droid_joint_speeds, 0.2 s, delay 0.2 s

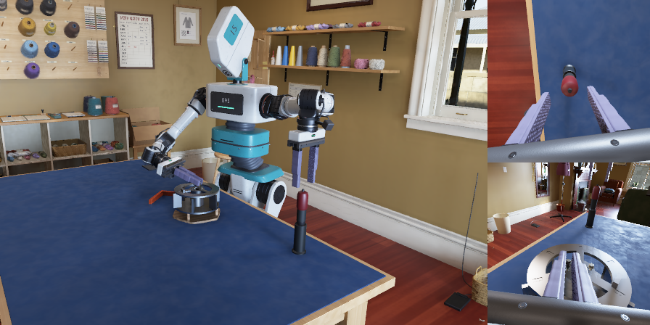R joints 44 14 -52 73 -71 64 -73, 451 131 133, -21 93 -29, 98 20 -5, 11. L joints 113 67 -108 51 95 -98 66, 459 622 247, 0 0 -100, 99 -12 0, 66. Torso joints 348. Base. Camera 1505 1232 622, -75 -61 -26, -64 77 3

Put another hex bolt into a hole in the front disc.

[-0.07, -0.02, 0.06, -0.06, 0.09, 0.04, -0.15, 1.00, 0.00, 0.00, 0.00, 0.01, 0.00, 0.00, 0.01, 0.49, 0.000, 0.000, 0.000, 0.00]
